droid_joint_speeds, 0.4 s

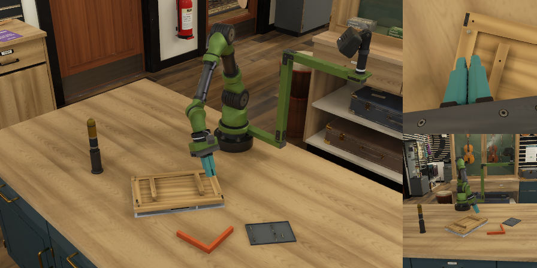R joints -7 15 10 125 25 40 79, 328 183 92, 6 41 -91, 98 -19 -2, 6. Camera 1329 1145 1051, -61 -61 -50, -71 70 0

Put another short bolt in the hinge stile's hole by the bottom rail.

[0.81, 0.21, 0.13, 0.14, 0.60, 0.48, -1.67, 1.00]
